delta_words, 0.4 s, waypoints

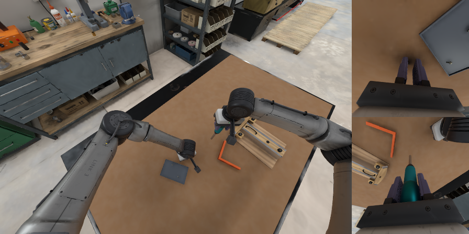R 205 477 232, -1 100 3, -100 -1 -1, 34. L 58 741 153, 0 100 0, -93 0 -36, 15. Base. Head 0 60. Camera 766, 0 87 50, 100 0 0

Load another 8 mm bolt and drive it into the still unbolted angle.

R up 1 tipaway 0 close 34 L left 9 up 1 away 5 ccw 34 B500500500
